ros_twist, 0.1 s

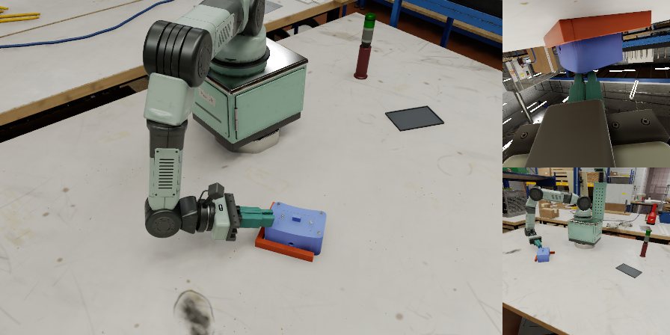R 350 -224 77, 46 85 -24, -88 48 0, 6. Camera 875 -688 816, -59 48 -65, 63 78 0

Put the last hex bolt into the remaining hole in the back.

twist: {linear: {x: 0.000, y: 0.000, z: 0.000}, angular: {x: 0.00, y: 0.00, z: 0.00}}
gripper: {position: 0.021}
